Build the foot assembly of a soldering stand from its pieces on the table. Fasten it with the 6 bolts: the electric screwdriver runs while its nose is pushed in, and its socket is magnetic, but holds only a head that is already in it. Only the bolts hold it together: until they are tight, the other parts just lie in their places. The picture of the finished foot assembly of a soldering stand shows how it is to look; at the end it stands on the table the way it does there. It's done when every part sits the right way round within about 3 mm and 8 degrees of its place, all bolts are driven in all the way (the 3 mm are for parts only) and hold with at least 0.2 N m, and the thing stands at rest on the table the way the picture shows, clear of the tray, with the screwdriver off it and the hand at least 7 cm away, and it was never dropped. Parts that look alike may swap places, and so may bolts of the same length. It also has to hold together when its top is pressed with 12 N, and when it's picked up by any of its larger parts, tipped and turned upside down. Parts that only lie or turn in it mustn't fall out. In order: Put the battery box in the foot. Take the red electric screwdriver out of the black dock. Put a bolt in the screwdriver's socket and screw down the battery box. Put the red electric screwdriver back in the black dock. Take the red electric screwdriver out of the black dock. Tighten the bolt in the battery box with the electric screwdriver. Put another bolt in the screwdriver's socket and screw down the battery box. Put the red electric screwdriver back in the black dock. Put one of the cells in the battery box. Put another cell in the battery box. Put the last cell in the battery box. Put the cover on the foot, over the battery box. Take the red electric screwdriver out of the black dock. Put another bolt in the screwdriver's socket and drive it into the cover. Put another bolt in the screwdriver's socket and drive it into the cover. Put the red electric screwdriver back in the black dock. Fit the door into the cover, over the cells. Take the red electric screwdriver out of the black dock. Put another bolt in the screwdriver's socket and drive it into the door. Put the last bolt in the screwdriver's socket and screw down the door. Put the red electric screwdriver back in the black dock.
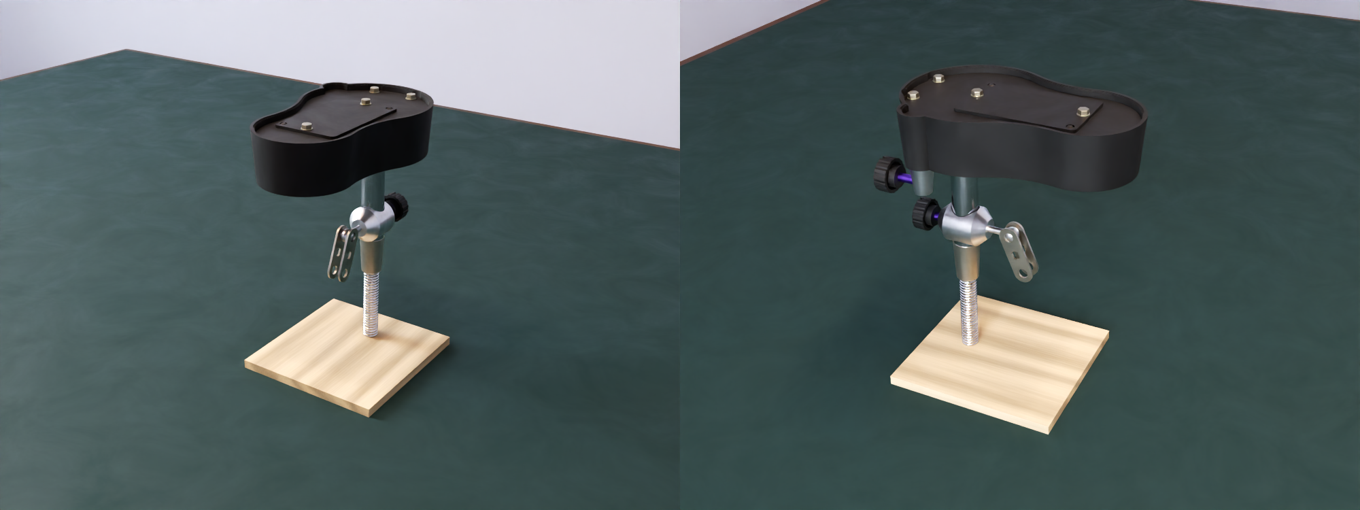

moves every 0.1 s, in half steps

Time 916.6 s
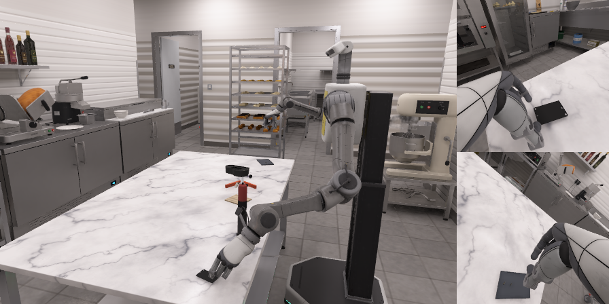C514 R574606810499600501402499521003t517537622i519565623m507547580r489543572e681582793 L495664477459588524554501584028t515480622i516419624m507453580r489457571e607609525

hold
hold
hold
L502498501
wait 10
L499500502
L492504503
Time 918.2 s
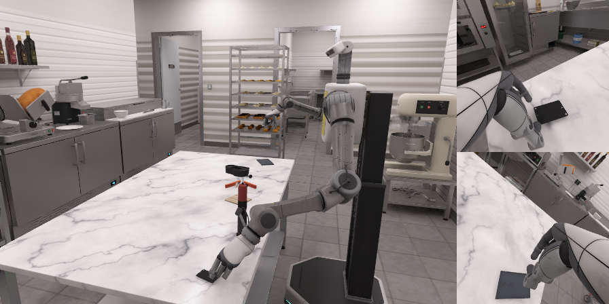C514 R575606810499600501402499521003t517537622i519565623m507547580r489543572e681582793 L495664477459588524554501584028t515480622i516419624m507453580r489457571e607609525

L484510506
L474520510501500498500
L470526513
L475524513
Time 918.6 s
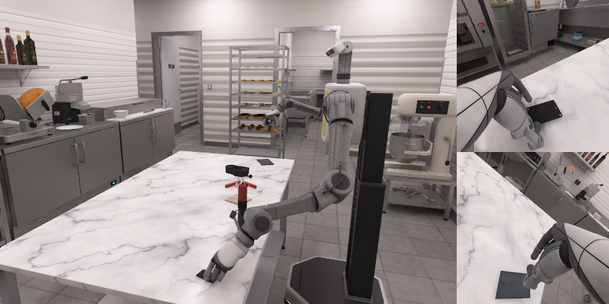C514 R574606810499600501402499521003t517537622i519565623m507547580r489543572e681582793 L490668479460588525554500584028t515480622i516419624m507453580r489457571e601610528

L485520509
L494512504
L499504502
hold
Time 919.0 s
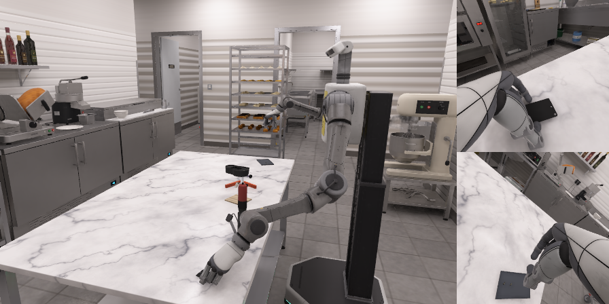C514 R575606810499600501402499521003t517537622i519565623m507547580r489543572e681582792 L488671480460588525554501584028t515480622i516418624m507453580r489457571e598610530

hold
Lt500499500i500501500
L500500500502500501500t501495500i501505500
Lt501495500
Lt501495500i501505500
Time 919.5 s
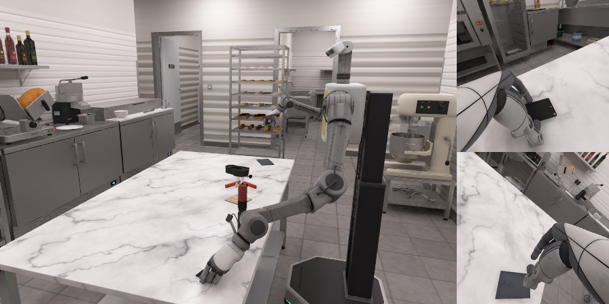C514 R575606810499600501402499521003t517537622i519565623m507547580r489543572e681582792 L488672481460588525554500584022t515476623i517422624m507453580r489457571e597610530

Lt500499499i500502499
Lt500497499i500504498m500500497r500499497
Lt500497499r500500497
Li500504499m500500496r500500497
Lt500496500m500500497r500500497
Lm500500497r500500497
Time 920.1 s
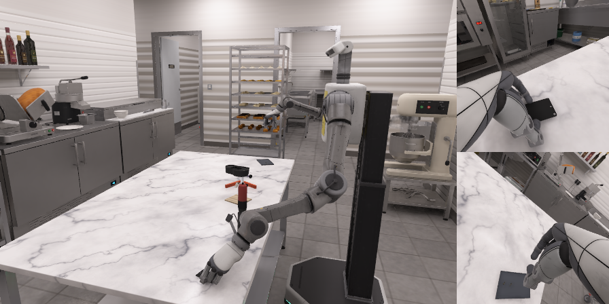C514 R575606810499600501402499521003t517537622i519565623m507547580r489543572e681582793 L488672481460588525554500584022t515476622i517423623m507453576r489456567e597610530

Lm500500497r500499497
Lt500497499m500500497
Lt500497499r500499498
Lm500499498
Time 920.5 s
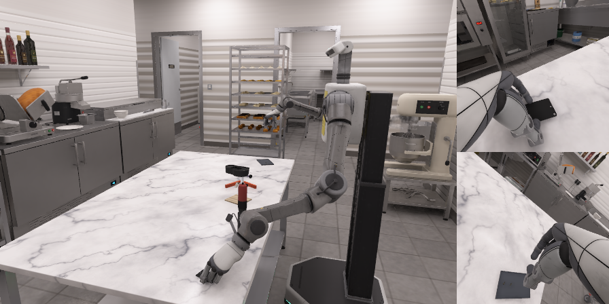C514 R575606811499600501402499521003t517537622i519565623m507547580r489543572e681582793 L488671481460588525554500584021t516475622i517423623m507453572r489455564e597610530

L503500499t500497500
Lt500497500
Lt500497500i501504500
hold
L503498499
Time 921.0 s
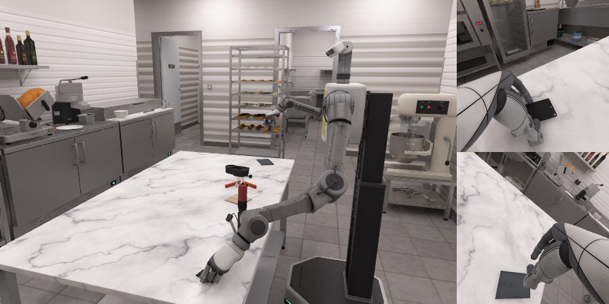C514 R575606811499600501402499521003t517537622i519565623m507547580r489543572e681582793 L488671480460588525554500584021t515475622i518424623m507452571r489455563e597610530

hold
Lt500496499i500504499
hold
L502498501
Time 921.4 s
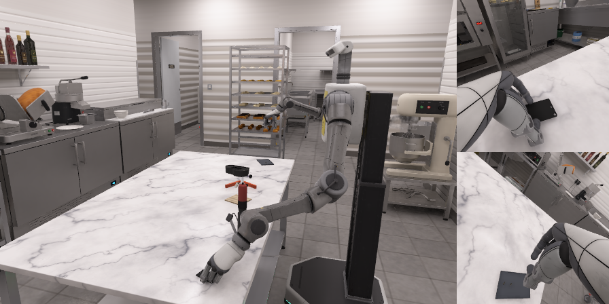C514 R575606811499600501402499521003t517537622i519565623m507547580r489543572e681582793 L488671480460588525554500584020t516475622i518425623m507452571r489455563e598610530

hold
L501498498
L501496498
hold
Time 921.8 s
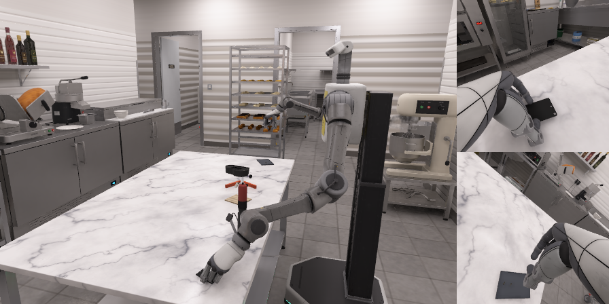C514 R575606810499600501402499521003t517537622i519565623m507547580r489543572e681582793 L488671480460588525554500584020t516475622i517425623m507452571r489455563e598610529

L502496501
hold
L502496501
L500494500t500496499
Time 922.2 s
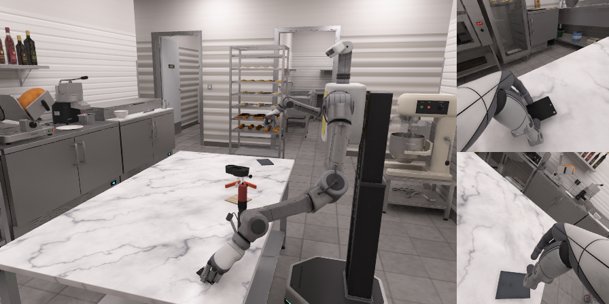C514 R574606810499600501402499521003t517537622i519565623m507547580r489543572e681582793 L488671480460588525554500584020t516475622i517425623m507452571r489455563e598610529

L500492500t500496499
L500490500
L502486501
L502480501
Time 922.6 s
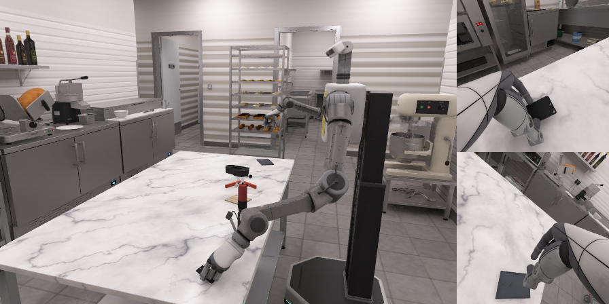C514 R574606810499600501402499521003t517537622i519565623m507547580r489543572e681582793 L488669480460588525554500584019t516474622i517426623m507452571r489455563e598610529

L502482501
L502486501
L503492499
hold
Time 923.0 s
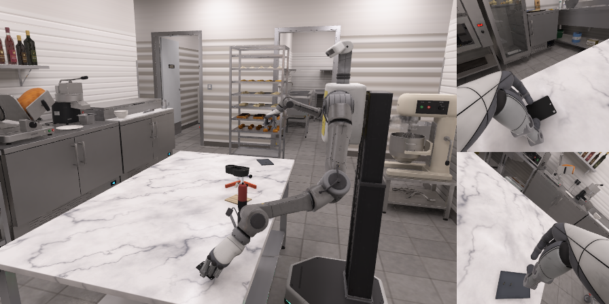C514 R575606810499600501402499521003t517537622i519565623m507547580r489543572e681582793 L488666480460588525554500584019t516474622i517426623m507452571r489455563e599609528

hold
hold
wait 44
L502496501498500499500
L502496501497500497500
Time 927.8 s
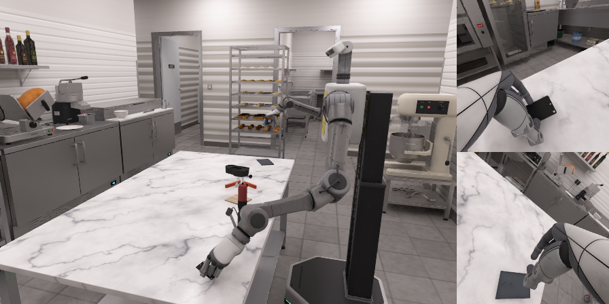C514 R574606810499600501402499521003t517537622i519565623m507547580r489543572e681582793 L488666480461589524554501584019t516474622i517426623m507452571r489455563e599609528

L499496502494500493500
L497492501492500490500
L499490502490500484500
L499488502489500482500
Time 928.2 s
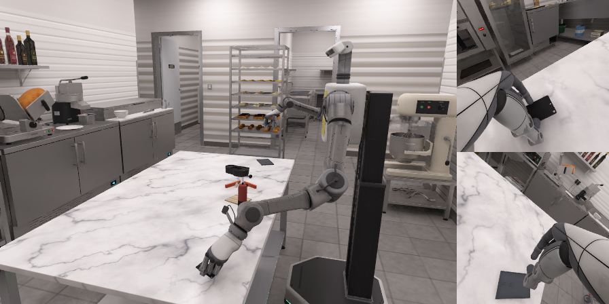C514 R574606810499600501402499521003t517537622i519565623m507547580r489543572e681582793 L488665481469593519554501584019t516474622i517426623m507452571r489455563e597609528

L497488503487500481500
L497490503487500481500
L498486504486500483500t500496500
L499480506488500483500
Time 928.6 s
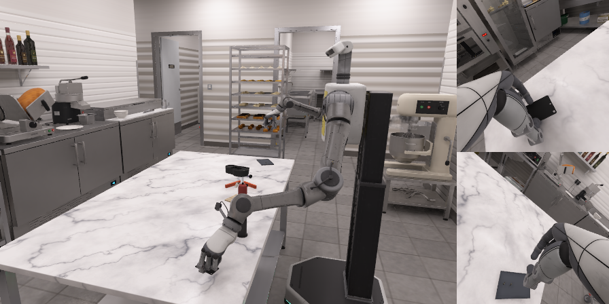C514 R574606810499600501402499521003t517537622i519565623m507547580r489543572e681582793 L487663481481598509554502584019t516474622i517426623m507452571r489455563e593607528

L499468506492502488500
L497452507495502491500t500496499i500504499
L497438512t500496499e499476482
L496432518498502499500t500496499
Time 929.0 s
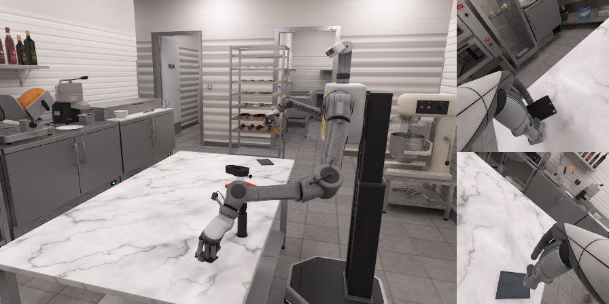C514 R574606810499600501402499521003t517537622i519565623m507547580r489543572e682582792 L487652483486599506554502584018t516473622i517426623m507452571r489455563e592604525

L496432523
L496434529501502498500m500500501
L493434536501504498500t500497499r500500501
L488436541i500503499
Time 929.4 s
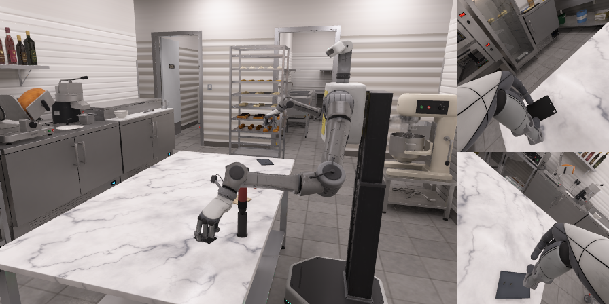C514 R575606810499600501402499521003t517537622i519565623m507547580r489543572e682581792 L485639489487599505556503583018t516473622i517426623m507452572r489455564e593601523

L488440545t500498500i500502500m500501502r500500502
L489444550502502501500
L487448553m500500502
L486450555501502498500m500500502r500501501e478488501
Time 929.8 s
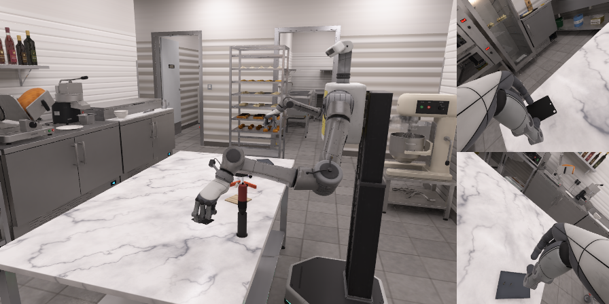C514 R575606810499600501402499521003t517537622i519565623m507547580r489543572e682581792 L482627500486599506557503582017t516473623i517426624m507453574r489455566e590599523

L485454557501504498500i500501499r500501502
L486460560m500500502
L487464562r500500502
L486466564500502500500t500499500i500501500m500500502
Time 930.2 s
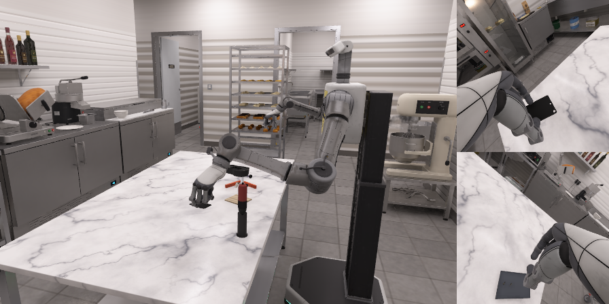C514 R574606810499600501402499521003t517537622i519565623m507547580r489543572e682581792 L479619513487599506558503581017t516473623i517426623m507453576r489456568e585598524

L486466564
L486470566501504498500r500500501
L486476566
L484482570m500500501e464500521
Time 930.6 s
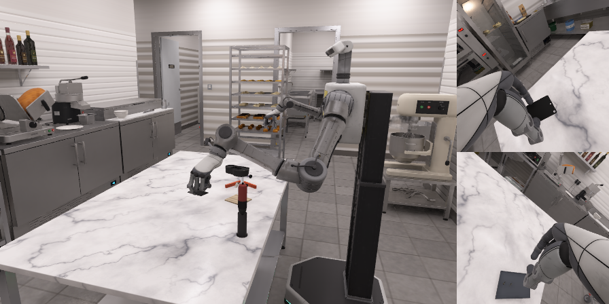C514 R574606811499600501402499521003t517537622i519565623m507547580r489543572e682581792 L476614527487599506560503580017t516473623i517426624m507453578r489456569e579599528

L485492568502502501500r500500501
L486502564
L488512556500504500500
L490520546
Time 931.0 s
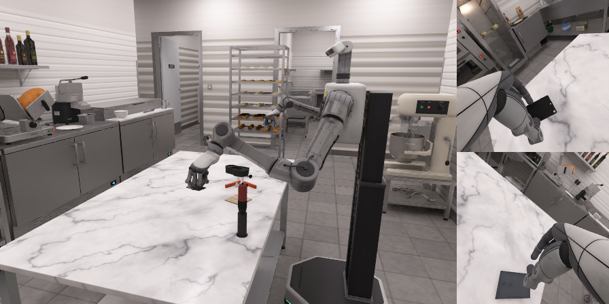C514 R574606811499600501402499521003t517537622i519565623m507547580r489543572e682581792 L472615540487599506561503579017t516473623i517426624m507453578r489456570e573601534

L494520532
L498516519
L500508509502500501500
hold
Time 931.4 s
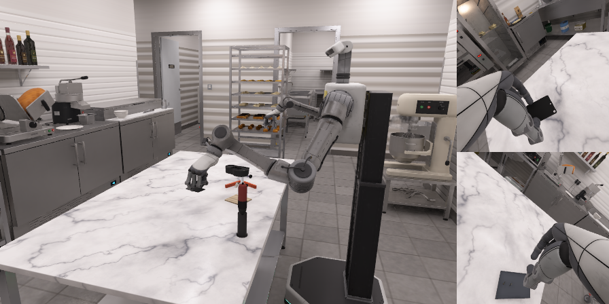C514 R575606811499600501402499521003t517537622i519565623m507547580r489543572e682581792 L472618544487599507561503579017t516473623i517426624m507453578r489456570e572603536

hold
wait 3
B500497500
B500488500
B500477500
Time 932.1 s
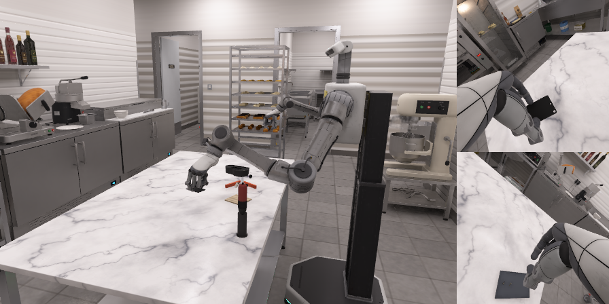C514 R575605811499600501402499521003t517537622i519565623m507547580r489543572e682581794 L472619545487599507561502579017t516473623i517426624m507453578r489456570e573603538

B500467500
B499457500
B499448500
B499441500
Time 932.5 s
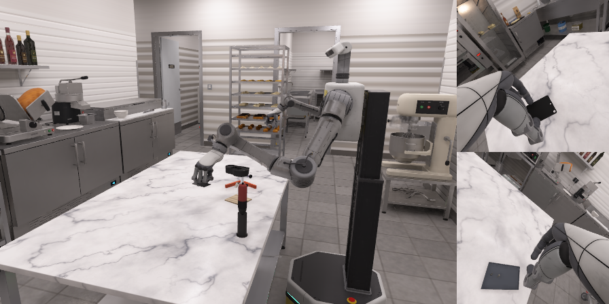C514 R580606829499600501402499521003t517537622i519565623m507547580r489543572e687582811 L477618562487599507561502579017t516473623i517426624m507453578r489456570e578603555

B499436500
B499433500
B500431500
B500431500
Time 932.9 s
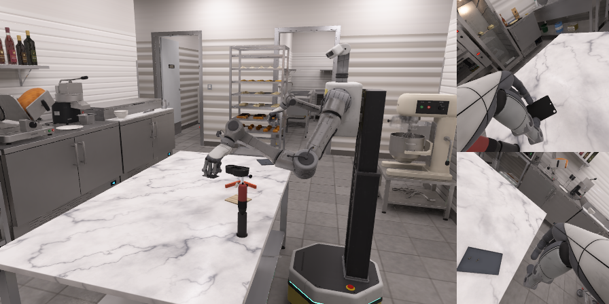C514 R588606855499600501402499521003t517537622i519565623m507547580r489543572e695581837 L485618589487599507561502579017t516473623i517426624m507453578r489456570e585603581

B499432500
B499436499
B499442499
B499449500
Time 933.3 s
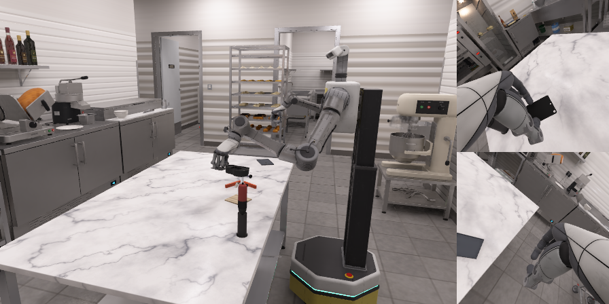C514 R596606882499600501402499521003t517537622i519565623m507547580r489543572e703581863 L493618616487599507561503579017t516473623i517426624m507453578r489456570e593603607

B499457500
B500467500
B500478500
B500489500
